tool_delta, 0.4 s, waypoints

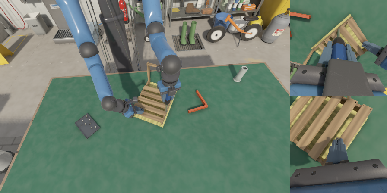R -72 729 410, 61 76 21, 33 0 -94, 2. L 75 594 409, 0 100 2, -96 1 -27, 34. Base. Camera 802, -5 81 58, 100 6 0

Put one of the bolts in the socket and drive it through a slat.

R497500502500500500502 L499500499500499500490 B500499500
